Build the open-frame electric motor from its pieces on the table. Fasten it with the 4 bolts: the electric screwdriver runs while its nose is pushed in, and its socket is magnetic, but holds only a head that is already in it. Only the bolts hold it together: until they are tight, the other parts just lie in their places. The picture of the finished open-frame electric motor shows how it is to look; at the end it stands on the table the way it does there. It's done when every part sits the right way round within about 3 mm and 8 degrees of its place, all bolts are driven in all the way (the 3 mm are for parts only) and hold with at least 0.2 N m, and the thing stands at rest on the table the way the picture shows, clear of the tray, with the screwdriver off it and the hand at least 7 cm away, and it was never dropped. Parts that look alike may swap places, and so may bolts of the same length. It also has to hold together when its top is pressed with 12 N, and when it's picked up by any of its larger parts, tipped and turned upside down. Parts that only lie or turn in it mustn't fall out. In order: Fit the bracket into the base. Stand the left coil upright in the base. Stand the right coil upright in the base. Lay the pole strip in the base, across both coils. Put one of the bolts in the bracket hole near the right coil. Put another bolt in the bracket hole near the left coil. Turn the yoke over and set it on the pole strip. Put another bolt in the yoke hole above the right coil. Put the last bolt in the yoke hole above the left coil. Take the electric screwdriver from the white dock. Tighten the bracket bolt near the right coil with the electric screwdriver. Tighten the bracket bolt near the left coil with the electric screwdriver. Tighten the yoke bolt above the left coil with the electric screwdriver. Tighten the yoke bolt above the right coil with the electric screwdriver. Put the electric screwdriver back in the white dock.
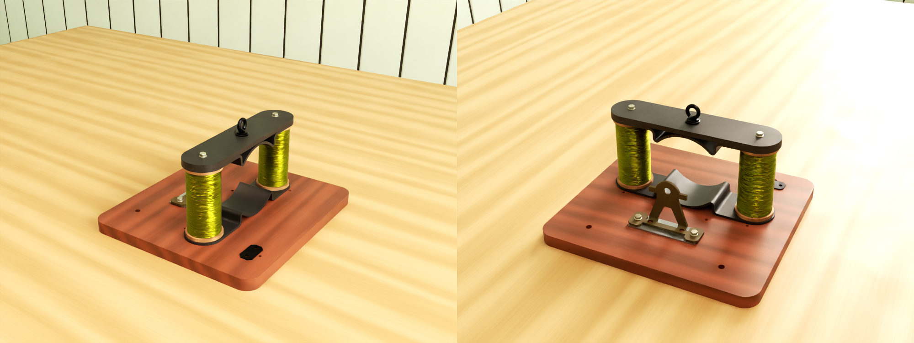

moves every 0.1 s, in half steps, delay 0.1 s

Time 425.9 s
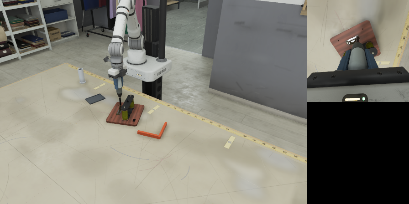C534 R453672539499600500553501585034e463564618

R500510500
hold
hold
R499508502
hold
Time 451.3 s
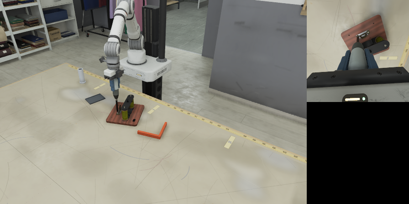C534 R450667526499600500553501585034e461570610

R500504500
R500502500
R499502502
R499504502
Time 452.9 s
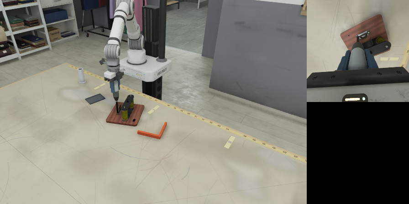C534 R450669526499600500553501585034e461571609

hold
R497508500
R499510502
hold
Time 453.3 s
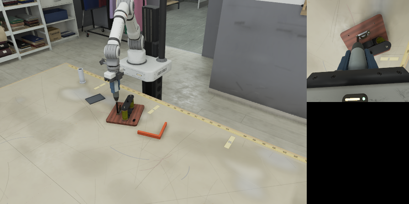C534 R450670526499600499553501585034e461571609

hold
R499508502
R499510502
hold
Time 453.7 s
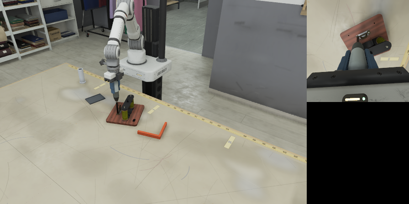C534 R450670526499600499553501585034e461571609

hold
R500510500
hold
hold
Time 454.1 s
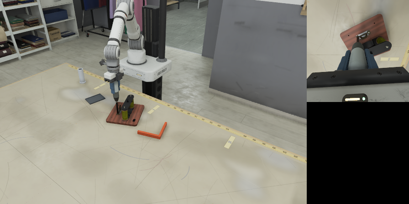C534 R450671526499600499553501585034e461571609

hold
R499510502
hold
hold
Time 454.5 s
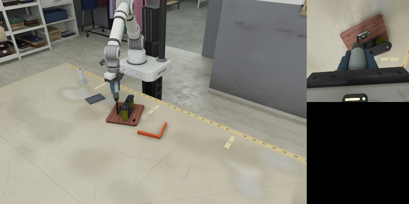C534 R450671526499600499553501585034e461572609

hold
R500510500
hold
hold
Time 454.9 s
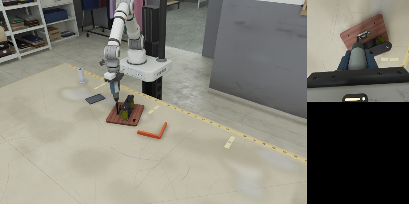C534 R450671526499600499553501585034e461572609

R499510502
hold
hold
hold
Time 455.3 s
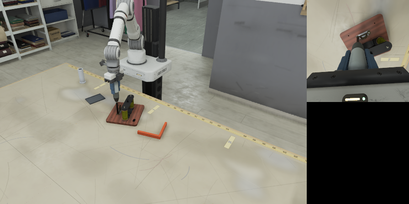C534 R450671526499600499553501585034e461572609

R500510500
hold
R499510502
R499510502
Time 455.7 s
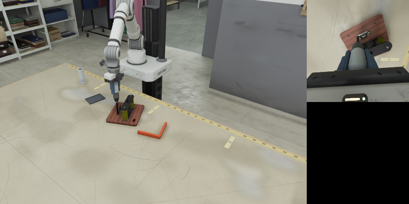C534 R450671526499600499553501585034e461572609

hold
hold
R500510500
hold
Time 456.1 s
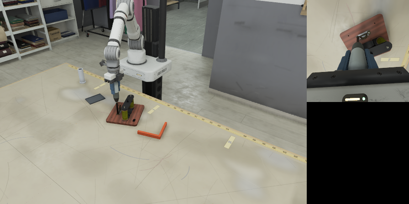C534 R450672526499600499553501585034e461572609

R499510502
hold
hold
hold
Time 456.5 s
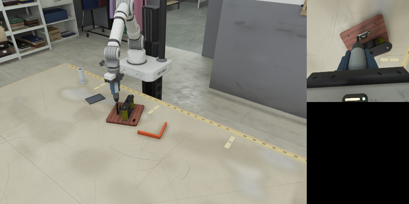C534 R450672526499600499553501585034e461572609

hold
hold
R499512502
hold
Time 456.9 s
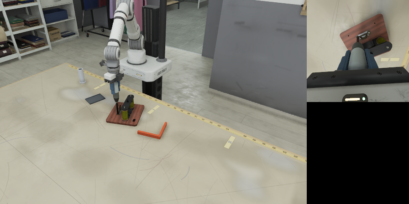C534 R450672526500600499553501585034e461572609

R500510500
hold
hold
R499510502
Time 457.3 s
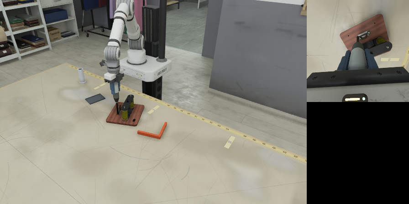C534 R450672526499600499553501585034e461572609

hold
R499512502
hold
R499510502
hold
hold
hold
hold
hold
R499512502
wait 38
R500510500
R500506500
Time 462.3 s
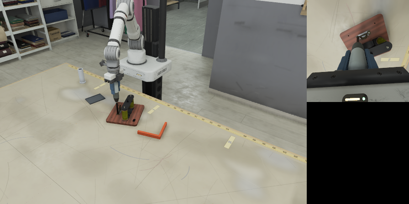C534 R450672526500600499553501585034e461572609

R500498500
R499486502
R500472500
R500450500
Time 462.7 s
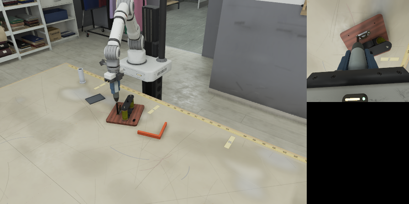C534 R450671526499600499553501585034e461571609

R504428498
R511416493
R520410482
R531408471
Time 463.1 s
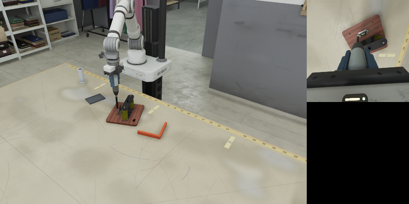C534 R451658525499600500553501585034e462569613

R539416462
R541434459
R538458464
R527482473500500500500
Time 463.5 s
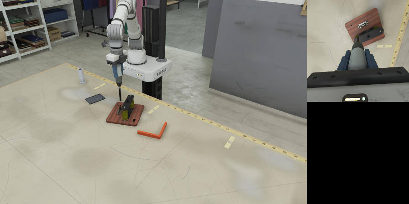C534 R458641518499600500553501585034e465570610

R517496486
hold
hold
hold
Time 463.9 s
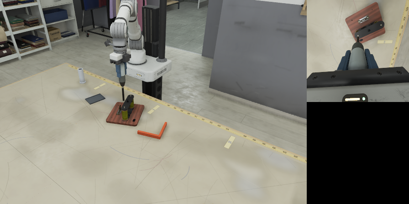C534 R462639514499600500553501585034e467573607

hold
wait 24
R500506500
R500522500
R500538503
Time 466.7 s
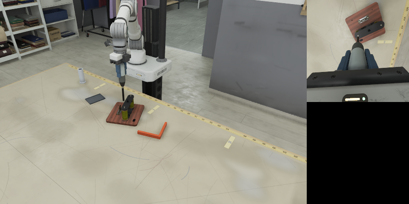C534 R462639514499600500553501585034e467573607

R502542504
R500534503
R499520502
R500510500
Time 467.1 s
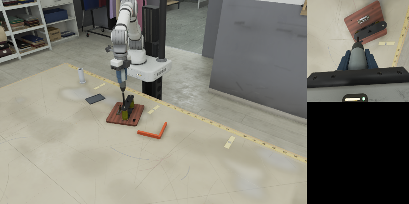C534 R462648514499600500553501585034e467574606

R502504501
R502502501
R502504501
hold
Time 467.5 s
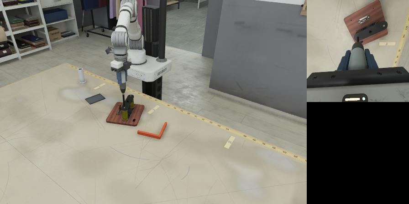C534 R462649514499600500553501585034e467574606

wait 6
R500504500
R500506500
R500508500
R500508500
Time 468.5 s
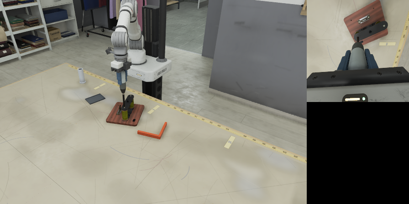C534 R462650514499600500553501585034e467574606

R500508500
R499508502
R500506503
R499508502
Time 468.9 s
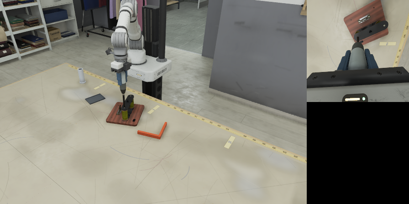C534 R463650514499600499553501585034e467574606

hold
R499510502
hold
hold
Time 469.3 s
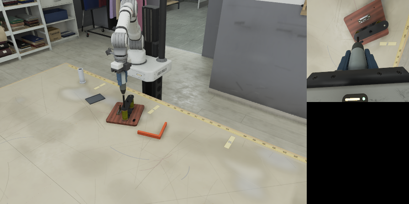C534 R463651514499600499553502585034e467574606

R499510502
hold
hold
hold
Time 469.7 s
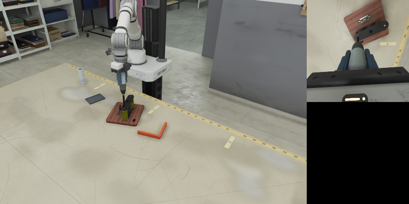C534 R463651514499600499553502585034e467574606

R500510503
hold
R499510502
R499510502
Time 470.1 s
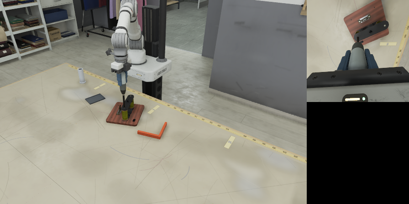C534 R463651514499600498553502585034e467574606

hold
R500510503
hold
R499510502
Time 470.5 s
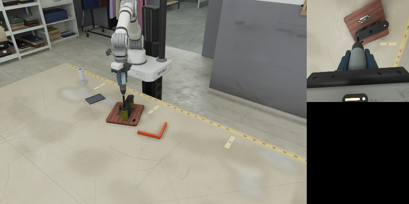C534 R463651514499600498553502585034e467574606

R499512502
hold
hold
hold
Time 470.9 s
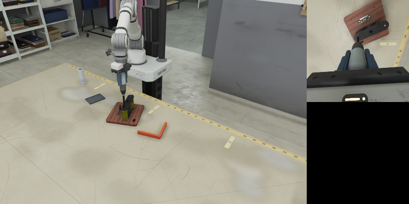C534 R463652514499600499553502585034e467574606

hold
hold
hold
hold
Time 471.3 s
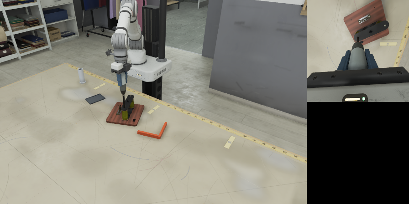C534 R463652514499600499553502585034e467574606

hold
R499512502
hold
hold
